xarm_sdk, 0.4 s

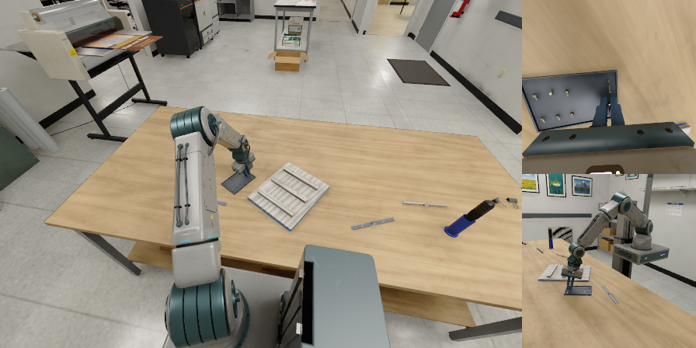R 131 -626 18, -10 -18 -98, -49 -85 20, 6. Base. Head -80 47. Camera -63 71 781, 12 -67 -73, -98 -17 0
arm.set_servo_cartesian([130.7, -626.2, 18.2, 168.2, -0.2, -30.0])
arm.set_gripper_position(46)
base.move(0.0, 0.0, 0.0)
head.move(-80.0, 46.8)

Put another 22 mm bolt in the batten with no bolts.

arm.set_servo_cartesian([132.1, -623.0, 18.4, 168.2, -0.1, -30.0])
arm.set_gripper_position(1)
